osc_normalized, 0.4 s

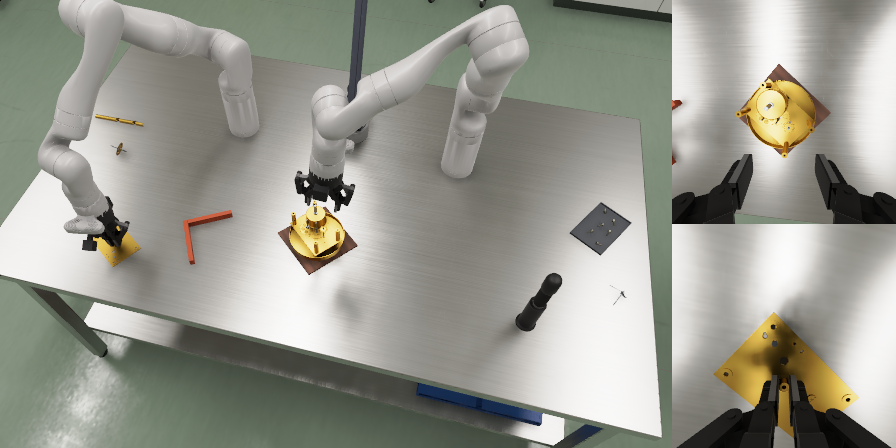R 551 -517 29, 0 0 -100, 21 -98 0, 9. L 415 27 196, -3 -10 -99, -2 99 -10, 60. Camera 1139 258 1235, -54 -15 -83, -25 97 -1

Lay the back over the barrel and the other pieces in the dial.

[-0.015, 0.046, 0.164, 0.002, 0.001, 0.067, 1.00, 0.005, 0.018, 0.076, -0.064, 0.085, 0.418, -0.39]
